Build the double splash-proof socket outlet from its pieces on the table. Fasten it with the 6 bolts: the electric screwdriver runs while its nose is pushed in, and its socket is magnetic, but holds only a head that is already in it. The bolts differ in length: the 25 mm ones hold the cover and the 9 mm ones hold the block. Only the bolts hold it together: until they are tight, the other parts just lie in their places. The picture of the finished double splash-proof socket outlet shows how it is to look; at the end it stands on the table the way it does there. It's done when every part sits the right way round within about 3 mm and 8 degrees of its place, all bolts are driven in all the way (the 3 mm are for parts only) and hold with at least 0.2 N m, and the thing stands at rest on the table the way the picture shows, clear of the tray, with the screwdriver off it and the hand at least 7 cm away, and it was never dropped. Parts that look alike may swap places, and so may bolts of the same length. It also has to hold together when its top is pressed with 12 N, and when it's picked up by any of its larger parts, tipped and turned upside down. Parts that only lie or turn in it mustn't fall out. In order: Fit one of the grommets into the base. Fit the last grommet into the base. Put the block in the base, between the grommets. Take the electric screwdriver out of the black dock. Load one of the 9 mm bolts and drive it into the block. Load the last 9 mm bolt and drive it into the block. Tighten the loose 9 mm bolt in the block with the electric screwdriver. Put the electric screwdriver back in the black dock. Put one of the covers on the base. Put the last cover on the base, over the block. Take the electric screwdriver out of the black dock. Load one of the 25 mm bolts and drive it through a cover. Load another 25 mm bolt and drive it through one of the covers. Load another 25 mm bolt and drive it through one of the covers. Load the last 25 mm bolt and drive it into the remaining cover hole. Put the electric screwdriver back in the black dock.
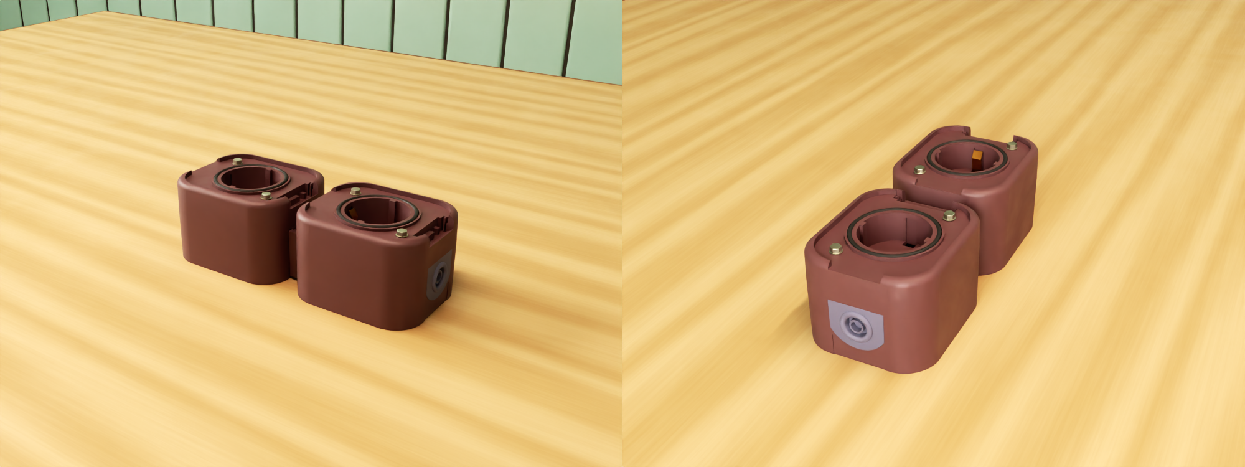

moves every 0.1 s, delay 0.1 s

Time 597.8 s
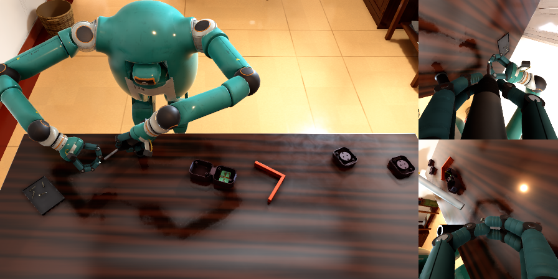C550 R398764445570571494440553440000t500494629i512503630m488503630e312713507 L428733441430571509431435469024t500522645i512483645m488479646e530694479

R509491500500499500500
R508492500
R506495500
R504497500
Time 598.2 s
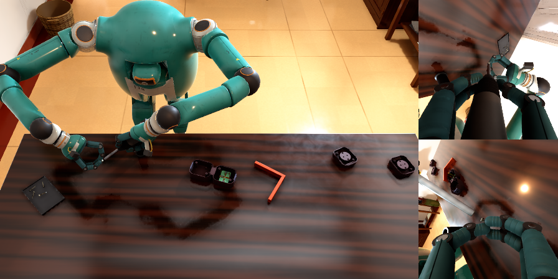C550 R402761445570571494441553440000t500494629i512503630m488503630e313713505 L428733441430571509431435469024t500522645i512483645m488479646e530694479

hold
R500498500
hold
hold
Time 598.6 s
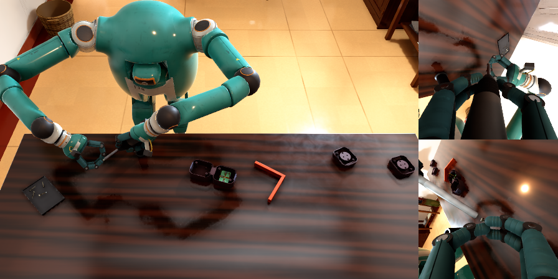C550 R403760445570571495441553439000t500494629i512503630m488503630e313712504 L428733441430571509431435469024t500522645i512483645m488479646e530694479

hold
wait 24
R500500501501500501500
R501499500
R502498500
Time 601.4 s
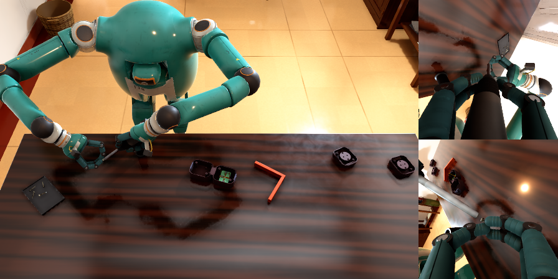C550 R403760445569572495440553440000t500494629i512503630m488503630e313712504 L428733441430571509431435469024t500522645i512483645m488479646e530694479

R503498500
R503498500
R502498500
R501498500
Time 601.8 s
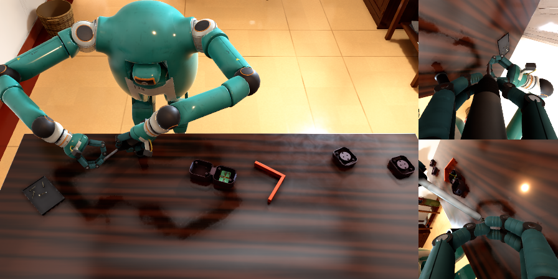C550 R404759445569572495440553440000t500494629i512503630m488503630e314712504 L428733441430571509431435469024t500522645i512483645m488479646e530694479

R501498500 L500499500502498500500
R501498500 L500499500506495499500
R501498500 L500499500505495499500
L500499501498502500500
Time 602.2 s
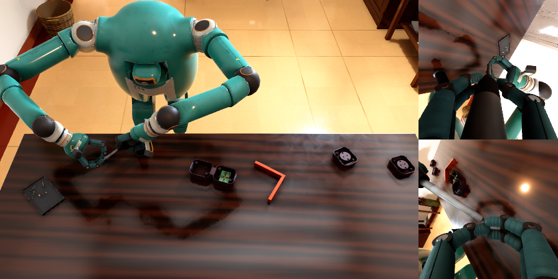C550 R404758444569572495440553440000t500494629i512503630m488503630e314712503 L428733441430571510432437462024t500522645i512483645m488479646e530694479

R501499500m500498499 L501500501492508500500
R501499500 L500500501490510500500
hold
Rt500502499 L499499500502498500500
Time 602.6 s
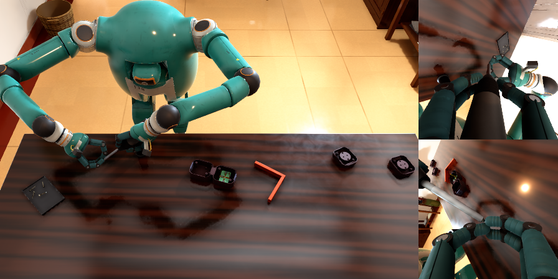C550 R404758444569572495440553440000t500494629i512503630m488503630e314712503 L428733441430571509429434476024t500522645i512483645m488479646e530694479

Ri500498499 L500499500506494500500
hold
hold
hold
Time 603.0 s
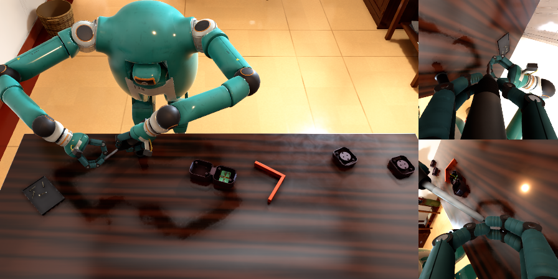C550 R404758444569572495440553440000t500494629i512503630m488503630e314712503 L428733441430571510430435469024t500522645i512483645m488479647e530694479

Ri500497499m500497499
Rt500503498
Ri500497498m500497498
hold
hold
Rt500504498m500498499
hold
hold
Rt500503498
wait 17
Li500513495
hold
hold
L500499500502498500500
L500499500505496500500
R501500500 L500499500506494499500
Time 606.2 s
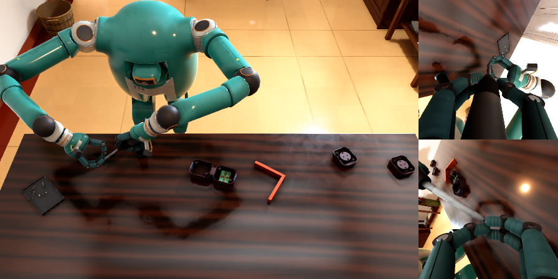C550 R404758444569572495440553440000t500494629i512503630m488502630e314712503 L428733441430571510431436467024t500522645i512482645m488479647e530694479

L500499501505495499500
R501500501i500496498m500497498 L501499501501499500500
R501500501t500502499i500498499m500498499 L501499500496504501500
L500499499492508501500
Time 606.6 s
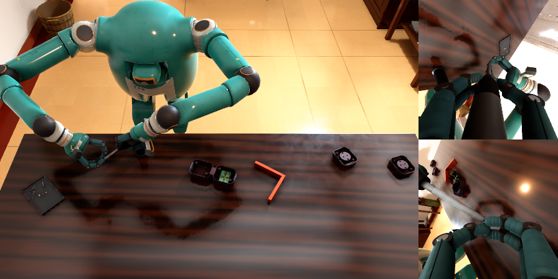C550 R405758445569572495440553440000t500494629i512503630m488502630e314712503 L428733442430571510432438460024t500522645i512482645m488479647e530693479

R500500500m500499499 L499499499491509500500
L499499500492508500500
R500499499m500498499 L500499501494506501500
L500500501499501501500
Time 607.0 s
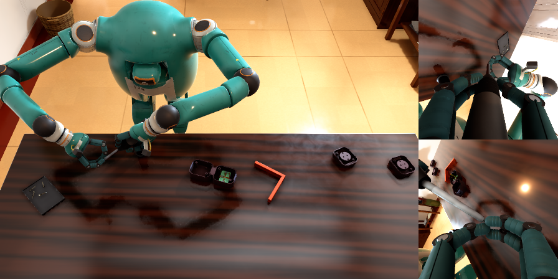C550 R405758445569572495440553440000t500494629i512503630m488503630e314712503 L428733441430571510429434476024t500522645i512482645m488479646e529694478

R500498499 L500500501504496500500
L500500501507493499500
Rm500499499 L500499500508492499500
L500500500506494499500
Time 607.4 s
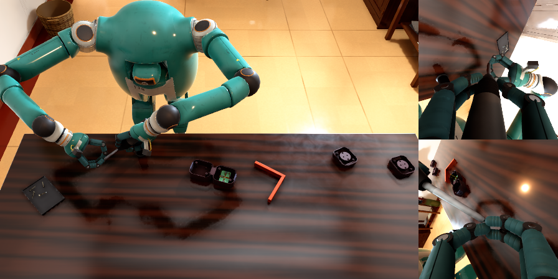C550 R405758444569572495440553440000t500494629i512504630m488503630e314712503 L428733442430571509430435471024t500522645i512483645m488479647e530694479

R500500500 L500500500502498500500
Rt500503498m500498498 L500499501499502500500
R501501501i500497498 L500499501497504500500
L500499500497503500500
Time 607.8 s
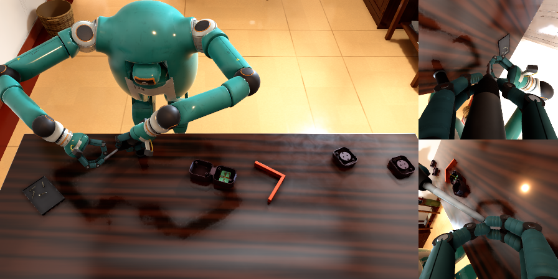C550 R405758444569572495441553440000t500494629i512504630m488503630e314712503 L428733442430571510431436466024t500522645i512482645m488479647e530694479

hold
hold
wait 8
Lt500483493
hold
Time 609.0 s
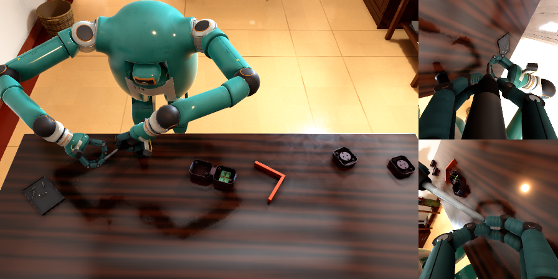C550 R405758444569572495440553440000t500494629i512504630m488503630e314712503 L428733442430571510430435469024t500522645i512482645m488479647e530694479

hold
hold
hold
hold
hold
hold
hold
hold
hold
hold
hold
hold
Rm500497499
hold
hold
Rm500498499
hold
hold
hold
hold
hold
hold
hold
hold
hold
hold
hold
hold
hold
hold
hold
hold
hold
Lt500483494
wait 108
Rt500502498i500498499m500499499
Rt500497500i500504500m500505500
Rt500490501i500511500m500512500
Rt500487501i500513500m500513500
Rt500488501i500511501m500512501
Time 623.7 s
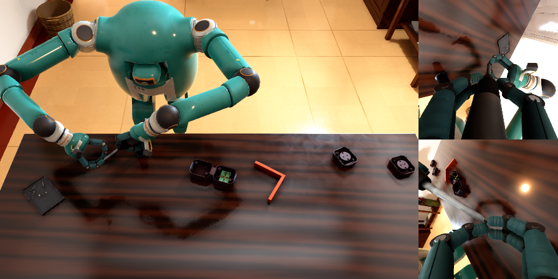C550 R405758444569572495440553440003t500489629i512509630m488509630e314712503 L428733441430571510430435469024t500522645i512482645m488479647e530694479

Rt500492500m500507501
Rt500497500
Rt500500499
Rt500501500i500501500
hold
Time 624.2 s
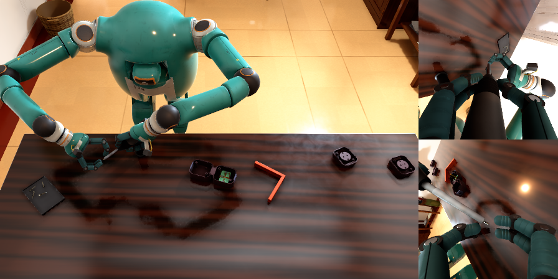C550 R405758444569572495440553440020t500480629i512517631m488518631e314712503 L428733442430571510430435469024t500522645i512482645m488479647e530694479

R499499500
R496495500
R493492496
R491490485
R492492475 L503499500500500499500
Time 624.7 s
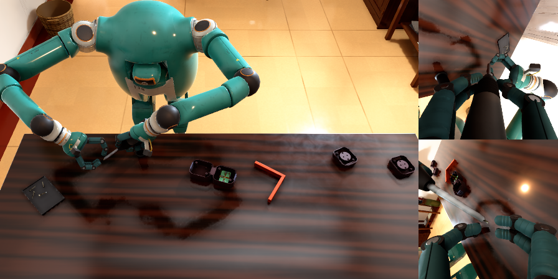C550 R403756444569572495440553440020t500481629i512518631m488518631e314711503 L428733442430571510430435469024t500522645i512482645m488479647e530694479

R496497472 L510500500500500497500
R500500477 L520501500499501494500
R500500488 L534502501498501491500e515486509
L544502502498501488500
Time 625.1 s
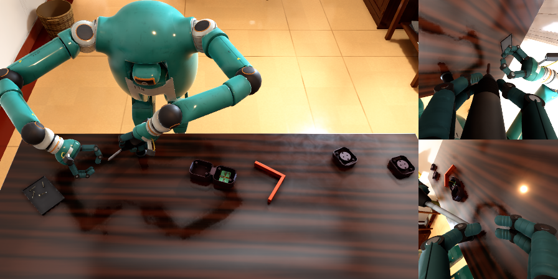C550 R401754433570572495441554440020t500481629i512518631m488518631e319712498 L432734441433574510427438470024t500522645i512482645m488479647e532693480

L549502502498502487500
L550503501498502487500
R500501500 L550503501499502487500
L550503501499502487500
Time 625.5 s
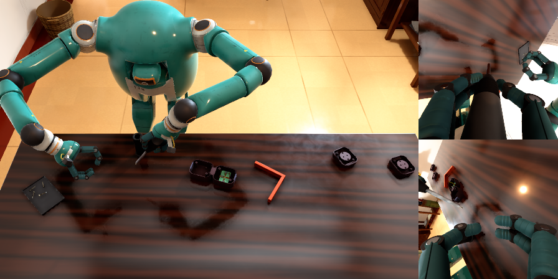C550 R401754432569572495441553440020t500481629i512518631m488518631e319712497 L453735442448585508417452473024t500522645i512482645m488479647e540687485

L551504500498502487500e515489515
L551505500498502486500
L550506501498502486500
L550511501499502486500
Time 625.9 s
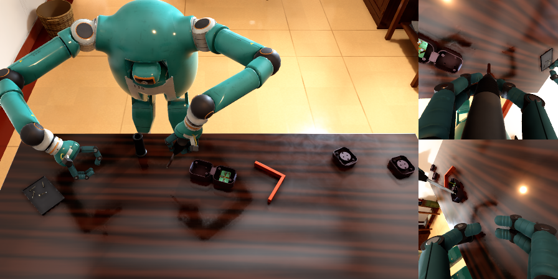C550 R401753432569572495441553440020t500481629i512518631m488518631e319711498 L476737442466594506408468477024t500522645i512483645m488479647e547683492

L549510501499502485500
L548511501499502484500
L545513501498502484500
L537513500498502486500
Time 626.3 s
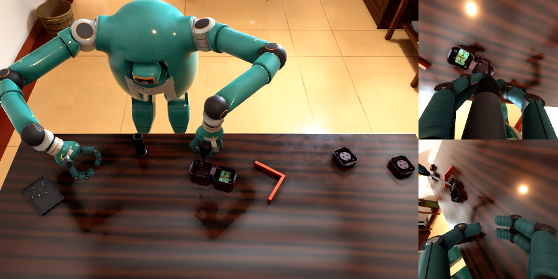C550 R401754432569572495440553440020t500481629i512518631m488518631e319712498 L498743442488599506403489480024t500522645i512483645m488479646e552682497

L523512501499501492500
L512509501
L505504500500500499500
hold
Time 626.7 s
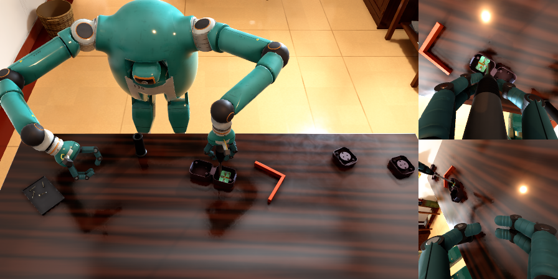C550 R401754432569572495440553440020t500481629i512518631m488518631e319712498 L510748442501600504402502482024t500522645i512483645m488479646e555683499

L499499500
hold
hold
Lt500482493
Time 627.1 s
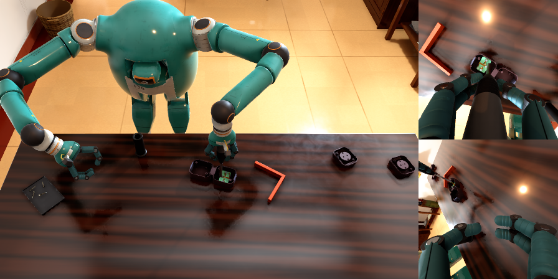C550 R401754432569572495440553440020t500481629i512518631m488518631e319712498 L510749442501600504402502482024t500522645i512483645m488479646e555683499

hold
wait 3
Li500512496
hold
hold
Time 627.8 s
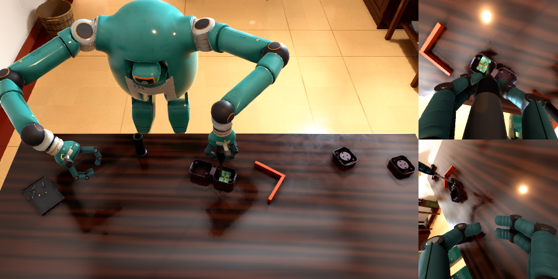C550 R401754432569572495440553440020t500481629i512518631m488518631e319712498 L510749442501600504402502482024t500522645i512483645m488479646e555683499

hold
hold
hold
hold
hold
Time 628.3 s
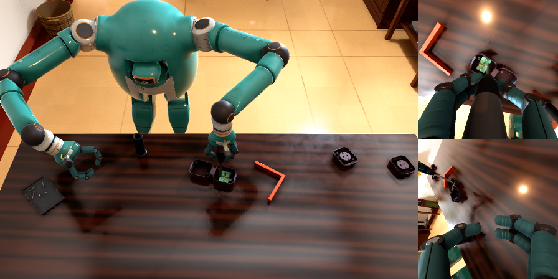C550 R401754432569572495440553440020t500481629i512518631m488518631e319712498 L510749442501600504402502482024t500522645i512483645m488479646e555683499

hold
hold
hold
hold
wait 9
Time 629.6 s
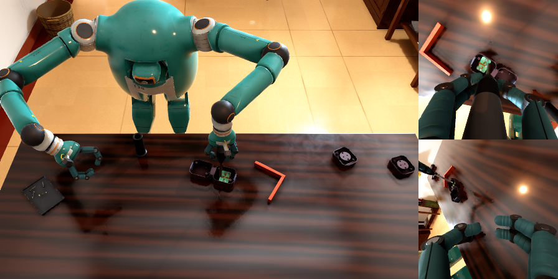C550 R401754432569572495440553440020t500481629i512518631m488518631e319712498 L510749442501600504402502482024t500522645i512483645m488479646e555683499

hold
hold
hold
hold
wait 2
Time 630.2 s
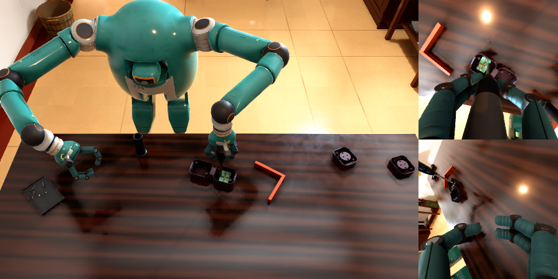C550 R401754432569572495440553440020t500481629i512518631m488518631e319712498 L510749442501600504402502482024t500522645i512483645m488479646e555683499

hold
hold
hold
hold
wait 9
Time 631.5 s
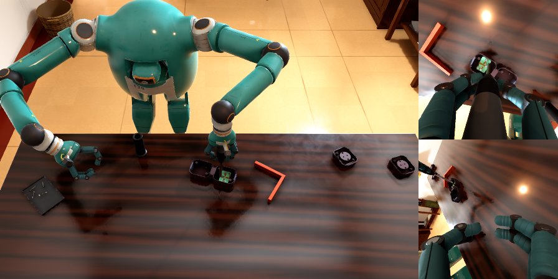C550 R401754432569572495440553440020t500481629i512518631m488518631e319712498 L510749442501600504402502482024t500522645i512483645m488479646e555683499

hold
hold
hold
hold
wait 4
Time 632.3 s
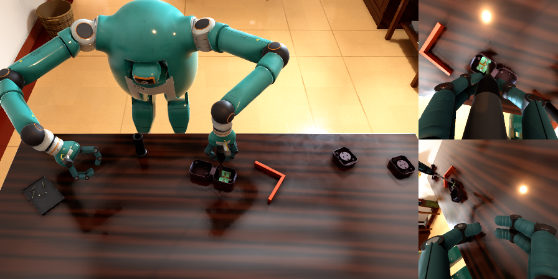C550 R401754432569572495440553440020t500481629i512518631m488518631e319712498 L510749442501600504402502482024t500522645i512483645m488479646e555683499

hold
hold
hold
hold
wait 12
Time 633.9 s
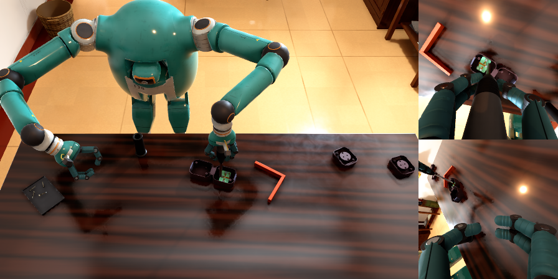C550 R401754432569572495440553440020t500481629i512518631m488518631e319712498 L510749442501600504402502482024t500522645i512483645m488479646e555683499

hold
hold
hold
hold
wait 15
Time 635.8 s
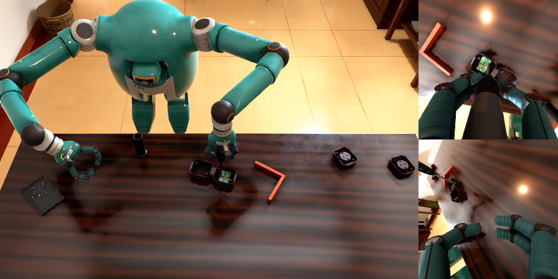C550 R401754432569572495440553440020t500481629i512518631m488518631e319712498 L510749442501600504402502482024t500522645i512483645m488479646e555683499

hold
hold
hold
hold
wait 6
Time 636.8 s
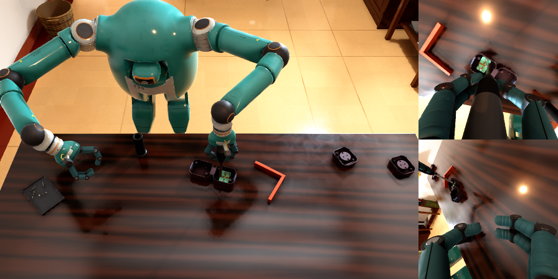C550 R401754432569572495440553440020t500481629i512518631m488518631e319712498 L510749442501600504402502482024t500522645i512483645m488479646e555683499

hold
hold
hold
hold
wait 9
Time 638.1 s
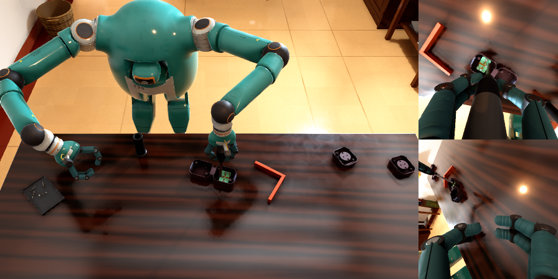C550 R401754432569572495440553440020t500481629i512518631m488518631e319712498 L510749442501600504402502482024t500522645i512483645m488479646e555683499

hold
hold
hold
hold
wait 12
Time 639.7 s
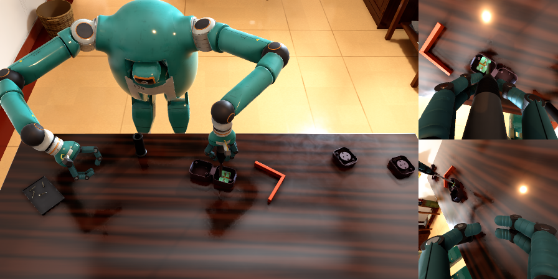C550 R401754432569572495440553440020t500481629i512518631m488518631e319712498 L510749442501600504402502482024t500522645i512483645m488479646e555683499

hold
hold
hold
hold
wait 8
